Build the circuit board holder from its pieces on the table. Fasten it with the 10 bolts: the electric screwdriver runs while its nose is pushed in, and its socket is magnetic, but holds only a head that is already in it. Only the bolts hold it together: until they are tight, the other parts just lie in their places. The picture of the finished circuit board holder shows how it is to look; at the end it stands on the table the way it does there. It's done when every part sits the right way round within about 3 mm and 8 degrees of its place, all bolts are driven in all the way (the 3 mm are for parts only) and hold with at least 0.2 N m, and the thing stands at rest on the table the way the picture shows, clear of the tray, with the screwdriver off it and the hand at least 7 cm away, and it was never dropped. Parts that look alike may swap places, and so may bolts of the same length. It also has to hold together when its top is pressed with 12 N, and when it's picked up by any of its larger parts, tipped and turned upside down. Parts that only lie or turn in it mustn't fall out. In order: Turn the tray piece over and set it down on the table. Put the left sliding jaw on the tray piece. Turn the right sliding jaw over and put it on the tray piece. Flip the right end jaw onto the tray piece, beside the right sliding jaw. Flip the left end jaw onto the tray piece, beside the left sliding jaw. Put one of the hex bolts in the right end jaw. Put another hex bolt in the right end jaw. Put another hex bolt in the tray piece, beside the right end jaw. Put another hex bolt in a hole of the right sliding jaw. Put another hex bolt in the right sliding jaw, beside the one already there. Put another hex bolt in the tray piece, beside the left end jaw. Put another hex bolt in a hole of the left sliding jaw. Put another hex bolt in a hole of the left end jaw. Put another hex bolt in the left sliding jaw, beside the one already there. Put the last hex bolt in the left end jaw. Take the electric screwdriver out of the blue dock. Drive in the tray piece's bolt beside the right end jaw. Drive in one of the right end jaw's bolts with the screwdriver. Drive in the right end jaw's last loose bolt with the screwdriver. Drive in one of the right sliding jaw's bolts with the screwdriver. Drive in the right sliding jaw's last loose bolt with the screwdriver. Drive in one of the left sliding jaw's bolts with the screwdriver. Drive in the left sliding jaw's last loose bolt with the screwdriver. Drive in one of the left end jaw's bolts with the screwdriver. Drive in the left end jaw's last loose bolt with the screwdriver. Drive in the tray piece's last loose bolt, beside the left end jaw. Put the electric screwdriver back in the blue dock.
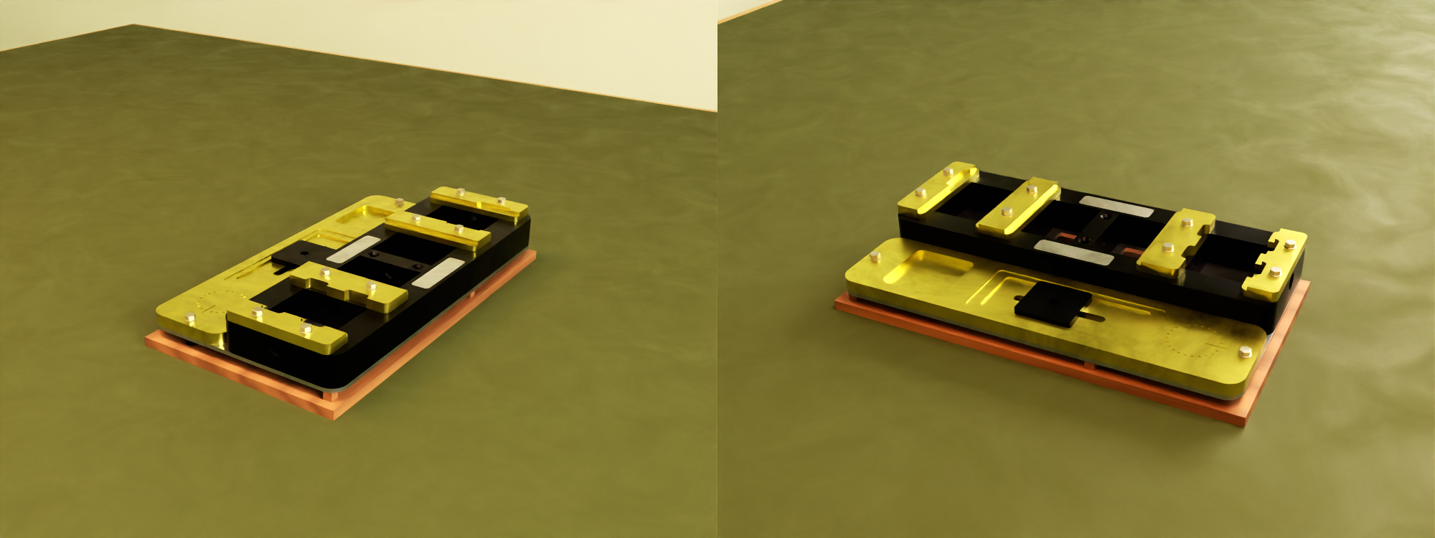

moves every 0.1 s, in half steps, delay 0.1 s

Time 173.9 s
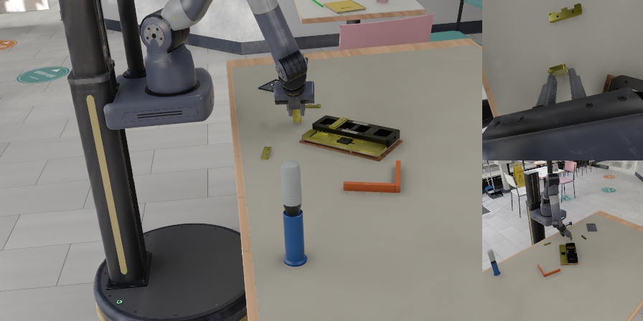C526 R524682691507582557599500489024e497553668

hold
R500500500
R500502500
hold
R498500499
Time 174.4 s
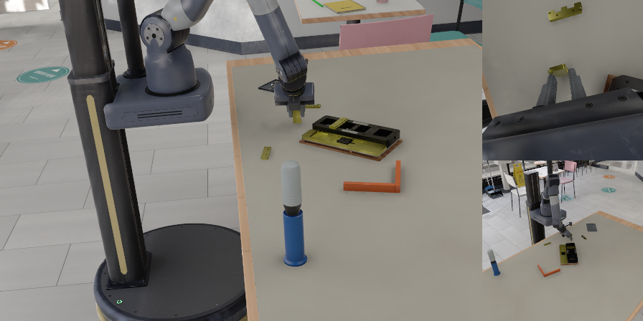C526 R524682691507582557599500489024e497554667

R498500499
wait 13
R497500501500500500516
hold
R500500500
hold
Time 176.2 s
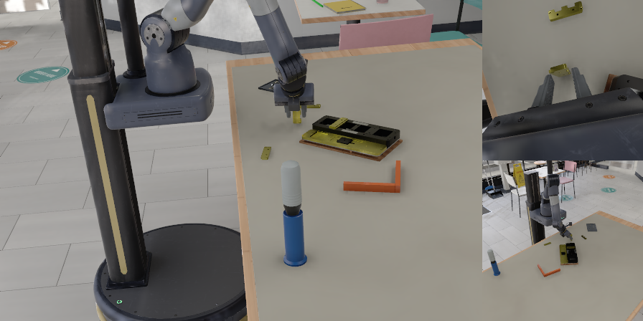C526 R524683691507582557599500489040e498554667

hold
hold
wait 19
R497500501493500501500
R499500502483500502500
R499500502473500504500
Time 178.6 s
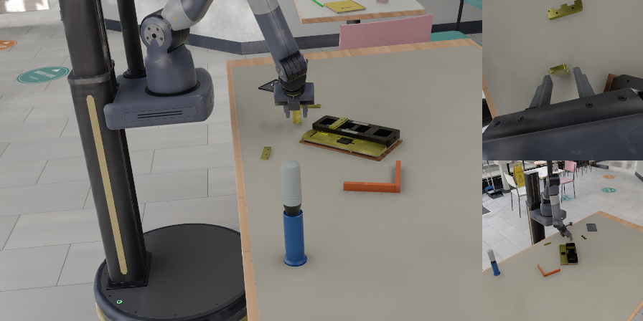C526 R524683691506585552599500489040e497552670

R497500501461500507500
R499500502454500506500
R501500503457500505500
R499500502461502505500
R499500502466502505500
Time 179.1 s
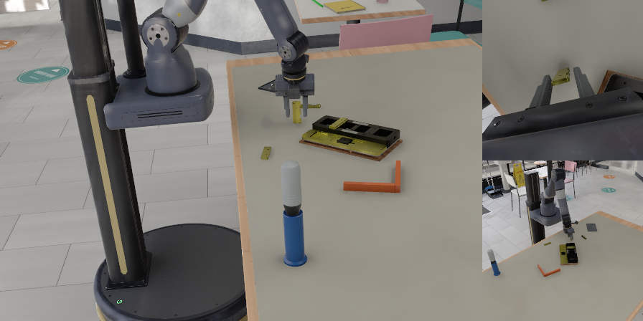C526 R524683691501599516599501488040e495546686

R497500501470500505500
R500500500471500503500
R500500500470500502500
R499500502469500504500
R497500501463502506500
